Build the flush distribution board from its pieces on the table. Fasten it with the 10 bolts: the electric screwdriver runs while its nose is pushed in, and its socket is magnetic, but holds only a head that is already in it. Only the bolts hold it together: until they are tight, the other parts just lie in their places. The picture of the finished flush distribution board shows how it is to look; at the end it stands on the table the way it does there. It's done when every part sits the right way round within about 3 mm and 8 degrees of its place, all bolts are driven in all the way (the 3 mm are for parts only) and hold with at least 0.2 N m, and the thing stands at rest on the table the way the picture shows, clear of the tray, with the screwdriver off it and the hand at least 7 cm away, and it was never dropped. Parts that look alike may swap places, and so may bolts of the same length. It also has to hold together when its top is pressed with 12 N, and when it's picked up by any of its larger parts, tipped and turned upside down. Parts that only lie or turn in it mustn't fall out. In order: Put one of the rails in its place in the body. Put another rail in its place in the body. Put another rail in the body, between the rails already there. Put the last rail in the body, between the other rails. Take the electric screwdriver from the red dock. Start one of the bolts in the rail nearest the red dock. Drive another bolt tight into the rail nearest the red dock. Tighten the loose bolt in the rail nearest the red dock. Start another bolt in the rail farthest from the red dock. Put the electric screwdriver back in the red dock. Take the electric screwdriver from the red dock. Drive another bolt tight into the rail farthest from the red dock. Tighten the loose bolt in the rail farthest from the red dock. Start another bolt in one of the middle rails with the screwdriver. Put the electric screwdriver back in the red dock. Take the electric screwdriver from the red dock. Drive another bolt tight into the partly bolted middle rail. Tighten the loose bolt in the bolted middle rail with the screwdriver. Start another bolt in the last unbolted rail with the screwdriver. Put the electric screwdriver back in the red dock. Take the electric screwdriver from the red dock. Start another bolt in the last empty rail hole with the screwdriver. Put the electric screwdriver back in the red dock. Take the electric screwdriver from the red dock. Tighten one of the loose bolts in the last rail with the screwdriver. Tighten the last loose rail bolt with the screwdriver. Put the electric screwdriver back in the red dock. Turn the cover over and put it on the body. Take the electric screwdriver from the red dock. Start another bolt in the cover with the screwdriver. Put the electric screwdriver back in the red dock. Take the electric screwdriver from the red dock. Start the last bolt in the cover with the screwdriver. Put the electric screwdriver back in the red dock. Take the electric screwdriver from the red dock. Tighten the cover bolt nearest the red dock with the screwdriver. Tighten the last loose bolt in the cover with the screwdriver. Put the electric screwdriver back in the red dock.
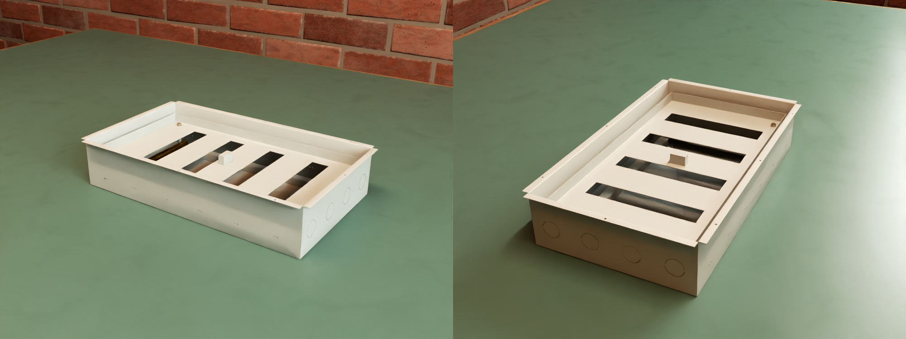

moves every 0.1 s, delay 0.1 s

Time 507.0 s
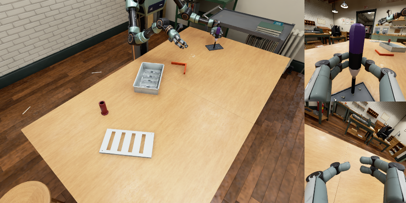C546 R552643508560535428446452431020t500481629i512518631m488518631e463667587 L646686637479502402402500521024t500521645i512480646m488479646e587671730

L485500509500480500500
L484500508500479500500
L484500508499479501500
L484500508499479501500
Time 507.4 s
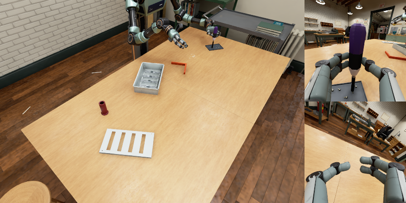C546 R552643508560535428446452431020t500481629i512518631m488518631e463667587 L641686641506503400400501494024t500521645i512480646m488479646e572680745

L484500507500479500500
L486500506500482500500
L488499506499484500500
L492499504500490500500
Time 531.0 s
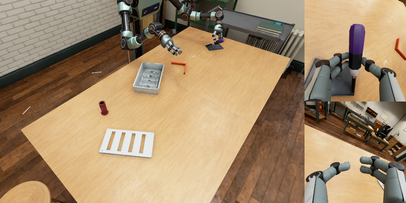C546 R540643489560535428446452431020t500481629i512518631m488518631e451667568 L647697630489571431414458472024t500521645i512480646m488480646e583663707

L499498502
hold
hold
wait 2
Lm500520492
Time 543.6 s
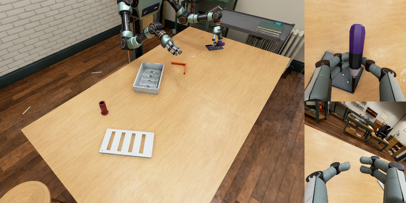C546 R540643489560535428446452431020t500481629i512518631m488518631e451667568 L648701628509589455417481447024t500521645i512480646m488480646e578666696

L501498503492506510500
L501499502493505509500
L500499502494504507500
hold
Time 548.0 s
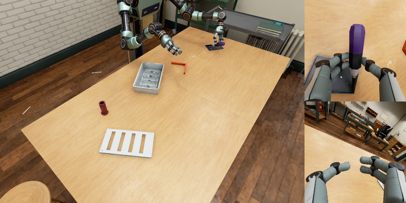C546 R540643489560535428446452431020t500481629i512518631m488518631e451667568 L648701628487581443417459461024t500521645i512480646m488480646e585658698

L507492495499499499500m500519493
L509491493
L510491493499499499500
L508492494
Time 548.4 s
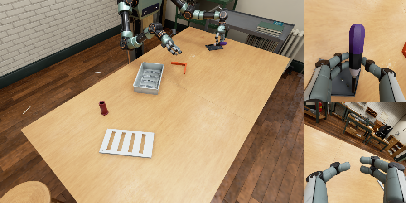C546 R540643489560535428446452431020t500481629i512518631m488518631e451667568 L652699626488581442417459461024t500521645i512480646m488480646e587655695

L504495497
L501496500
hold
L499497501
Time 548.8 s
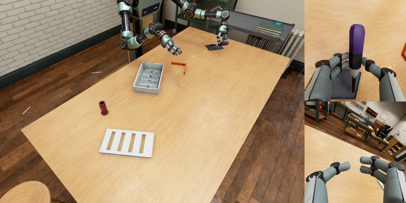C546 R540643489560535428446452431020t500481629i512518631m488518631e451667568 L654697624488581442417460461024t500521645i512480646m488480646e589651692

L499498501499500500500
hold
hold
hold
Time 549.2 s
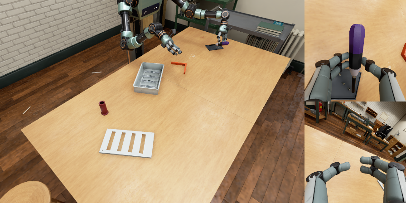C546 R540643489560535428446452431020t500481629i512518631m488518631e451667568 L655697624488580441417459461024t500521645i512480646m488480646e589651692

hold
hold
hold
hold
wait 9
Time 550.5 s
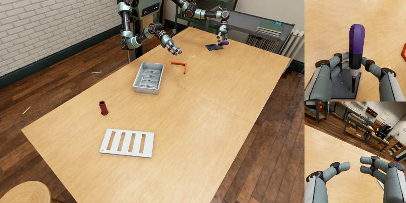C546 R540643489560535428446452431020t500481629i512518631m488518631e451667568 L655697624488580441417459461024t500521645i512480646m488480646e589651692

hold
hold
hold
hold
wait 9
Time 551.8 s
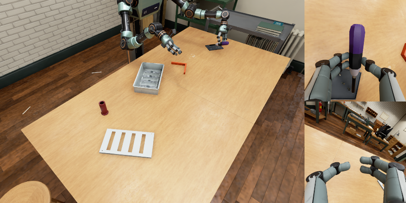C546 R540643489560535428446452431020t500481629i512518631m488518631e451667568 L655697624488580441417459461024t500521645i512480646m488480646e589651692

hold
hold
hold
hold
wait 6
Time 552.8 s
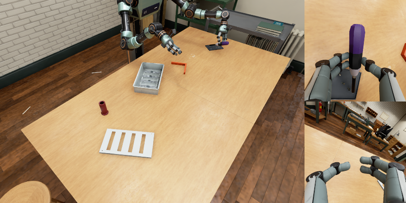C546 R540643489560535428446452431020t500481629i512518631m488518631e451667568 L655697624488580441417459461024t500521645i512480646m488480646e589651692

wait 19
Lm500518493
hold
hold
hold
hold
hold
hold
hold
hold
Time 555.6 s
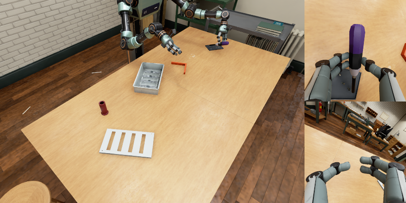C546 R540643489560535428446452431020t500481629i512518631m488518631e451667568 L655697624488580441417459461024t500521645i512480646m488480646e589651692

hold
hold
hold
hold
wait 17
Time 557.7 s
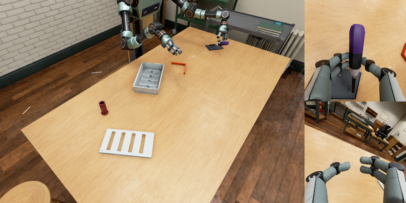C546 R540643489560535428446452431020t500481629i512518631m488518631e451667568 L655697624488580441417459461024t500521645i512480646m488480646e589651692

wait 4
Lt500476490
hold
hold
hold
Lt500477490
hold
L499497501
L499494500
L500490500500499500500
L500485500
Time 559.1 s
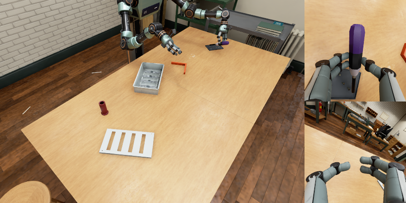C546 R540643489560535428446452431020t500481629i512518631m488518631e451667568 L655696624488580441418459461024t500521645i512480646m488480646e589651692

L500482501500499501500
L499481501
L498483501500500500500
L497488502500501499500
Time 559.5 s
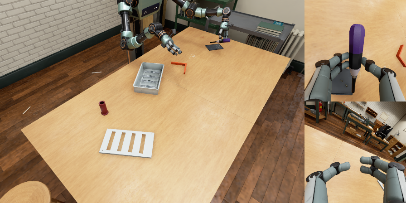C546 R540643489560535428446452431020t500481629i512518631m488518631e451667568 L655689623488580441418459460024t500521645i512480646m488480646e590649692

L497492502
Lm500518494
hold
hold
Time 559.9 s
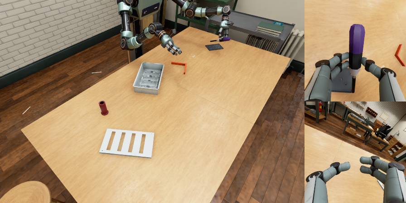C546 R540643489560535428446452431020t500481629i512518631m488518631e451667568 L655687624489580441418459460024t500521645i512480646m488480646e590650693

hold
Li500518493m500519493
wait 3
B500498500
B498493500
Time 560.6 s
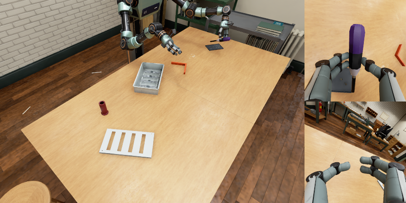C546 R540643489560535428446452431020t500481629i512518631m488518631e451667568 L655687624488580441418459460024t500521645i512480646m488479646e590650693

B497485500
B495477500
B493470500
B491463500
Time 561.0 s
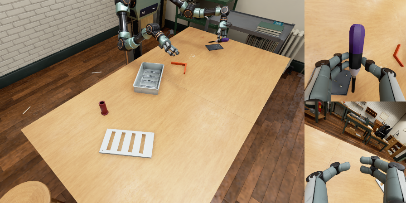C546 R534643484560535428446452431020t500481629i512518631m488518631e446667564 L649687619488580441418459460024t500521645i512480646m488479646e585650689

B490456500
B489451500
B488447500
B487442500
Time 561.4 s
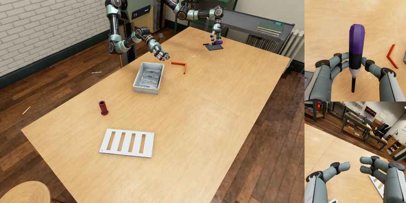C546 R517643472560535428446452431020t500481629i512518631m488518631e430667552 L632687607488580441418459460024t500521645i512480646m488479646e569650678

B486436501
B486436501
B485432500
B484432500
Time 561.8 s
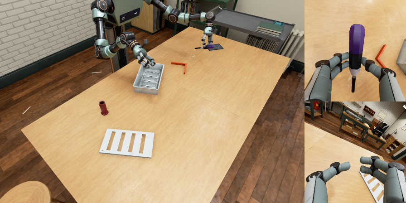C546 R495643455560535429446452431020t500481629i512518631m488518631e408667536 L609687590489580441418459460024t500521645i512480646m488479646e547650661

B484431500
B485433500
B485433500
B486438500
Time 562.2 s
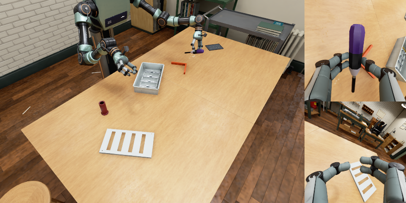C546 R470643436560535429446452431020t500481629i512518631m488518631e383667517 L584687572489580441418459460024t500521645i512480646m488479646e522650643

B486439500
B488445501
B488449501
B490454500
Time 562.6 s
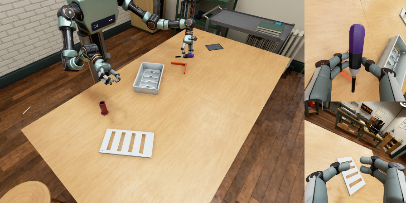C546 R449643421561535429446452431020t500481629i512518631m488518631e362667501 L563687556489580441418459460024t500521645i512480646m488479646e501650627

B491461500
B493468500
B494476500
B496483500
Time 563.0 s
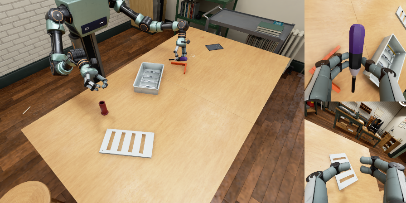C546 R435643410561535429446452431020t500481629i512518631m488518631e347667490 L550687546489580441418460460024t500521645i512480646m488479646e486650616

B498491500
L500498502
hold
hold
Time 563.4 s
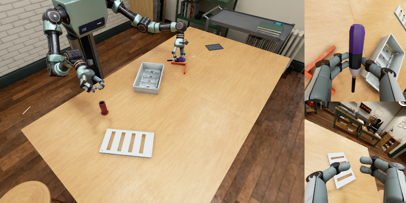C546 R433643409561535429446452431020t500481629i512518631m488518631e343667487 L547687544489580441418459460024t500521645i512480646m488479646e482650613

hold
hold
hold
hold
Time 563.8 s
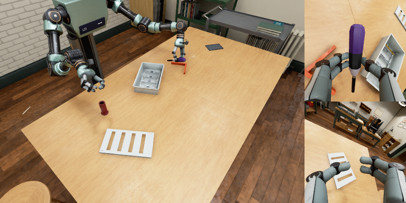C546 R433643409561535429446452431020t500481629i512518631m488518631e344667487 L547687544489580441418459460024t500521645i512480646m488479646e482650613

hold
hold
hold
hold
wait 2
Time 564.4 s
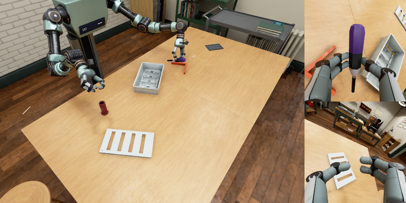C546 R433643409560535429446452431020t500481629i512518631m488518631e343667487 L547687544489580441418459460024t500521645i512480646m488479646e482650613

hold
hold
hold
hold
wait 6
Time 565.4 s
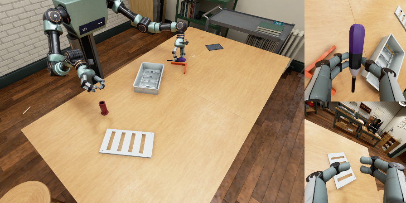C546 R433643409560535429446452431020t500481629i512518631m488518631e343667487 L547687544489580441418459460024t500521645i512480646m488479646e482650613

hold
hold
hold
hold
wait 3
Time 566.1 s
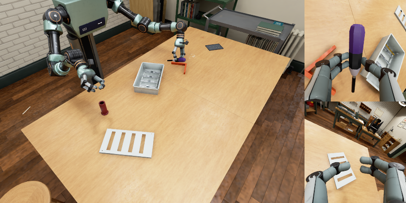C546 R433643409560535429446452431020t500481629i512518631m488518631e343667487 L547687544489580441418459460024t500521645i512480646m488479646e482650613

hold
hold
hold
hold
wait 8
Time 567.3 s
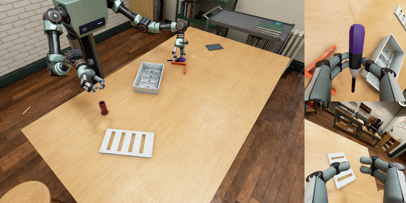C546 R433643409560535429446452431020t500481629i512518631m488518631e343667487 L547687544489580441418459460024t500521645i512480646m488479646e482650613

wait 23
L497497500499501499500
L495494497497503499500
L492491494493505498500
L488486491489508496500
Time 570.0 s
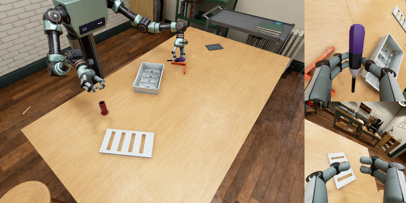C546 R433643409560535429446452431020t500481629i512518631m488518631e343667487 L546686543488578439416459464024t500521645i512480646m488479646e482650613

L485483491486511494500
L484480492483512492500
L482478495481513491500
L480479499481513490500
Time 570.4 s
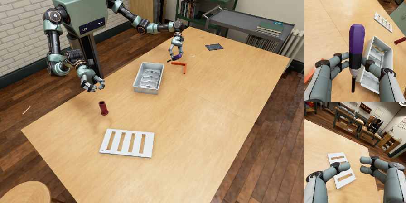C546 R433643409561535429446452431020t500481629i512518631m488518631e343667487 L540678539484564425408463488024t500521645i512480646m488479646e480655618

L480480504482513490500
L478482508481513491500
L477484509480513491500
L475487509480513492500
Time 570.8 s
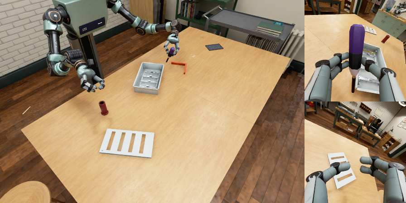C546 R433643409561535429446452431020t500481629i512518631m488518631e343667487 L531670540476544414404477515024t500521645i512480646m488479646e477661627

L474490507481513495500
L475494503480514497500
L477499499481513498500
L480506497483511500500
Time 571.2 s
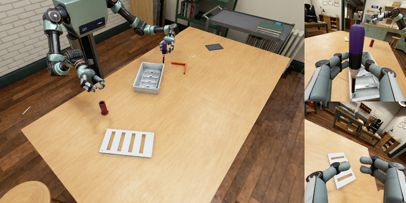C546 R433643409561535429446452431020t500481629i512518631m488518631e344667487 L520667542461520410408493538024t500521645i512480646m488480646e473665634

L484514496487509501500
L489522496491506501500
L493525497495503500500
L496524499
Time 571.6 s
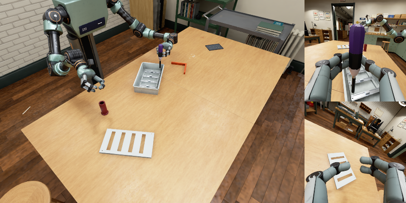C546 R433643409560535429446452431020t500481629i512518631m488518631e344667487 L514674540451504413413500549024t500521645i512480646m488480646e471667629

L499517501
L500509501
L499503501
hold
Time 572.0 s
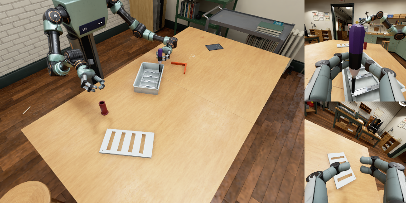C546 R433643409561535429446452431020t500481629i512518631m488518631e344667487 L514681540451503413413500549024t500521645i512480646m488480646e471667626

L499499501
hold
hold
hold
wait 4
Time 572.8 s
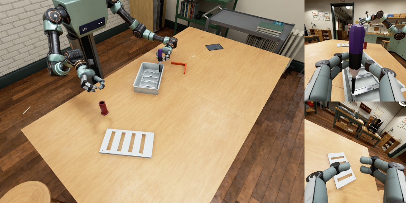C546 R433643409560535429446452431020t500481629i512518631m488518631e344667487 L514682540451504413413500549024t500521645i512480646m488480646e471667626

hold
hold
hold
hold
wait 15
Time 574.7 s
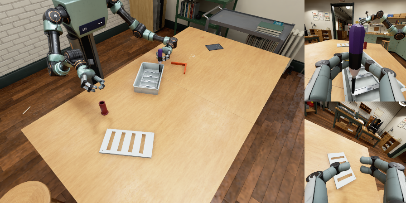C546 R433643409560535429446452431020t500481629i512518631m488518631e344667487 L514682540451504413413500549024t500521645i512480646m488480646e471667626

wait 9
L498500501
L498501501
L499501501
L499500501
L499500500
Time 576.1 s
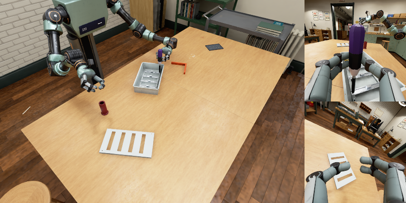C546 R433643409560535429446452431020t500481629i512518631m488518631e344667487 L514683540451504413413500549024t500521645i512480646m488480646e470668626

L499500500
L499499501
hold
hold
hold
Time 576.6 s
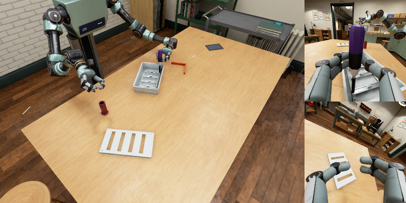C546 R433643409561535429446452431020t500481629i512518631m488518631e344667487 L514683540451504413413500549024t500521645i512480646m488480646e471667625

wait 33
L499499501
L499500501
L498500500
L498500500
L499500501
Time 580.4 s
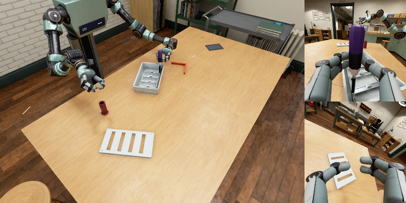C546 R433643409560535429446452431020t500481629i512518631m488518631e344667487 L514684540451504413413500549024t500521645i512480646m488480646e470667625

hold
hold
hold
hold
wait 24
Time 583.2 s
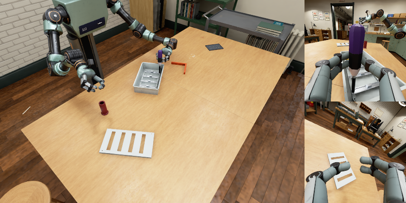C546 R433643409561535429446452431020t500481629i512518631m488518631e344667487 L514684540451504413413500549024t500521645i512480646m488480646e471667625

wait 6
Li500519493
hold
hold
hold
L499500501
L499501501
L499502501
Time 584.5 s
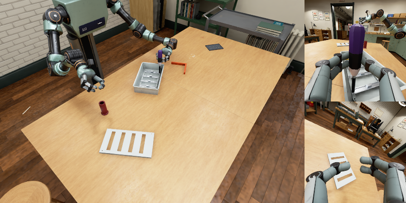C546 R433643409561535429446452431020t500481629i512518631m488518631e344667487 L514684540451504413413500549024t500521645i512480646m488480646e471667625

L499504501
L499505501
hold
L500504501
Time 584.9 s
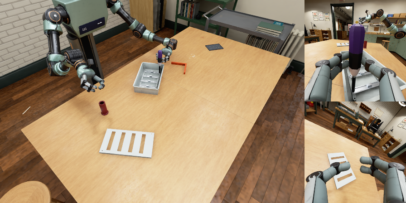C546 R433643409561535429446452431020t500481629i512518631m488518631e344667487 L514685540451503413413501549024t500521645i512480646m488480646e471667625

hold
hold
hold
hold
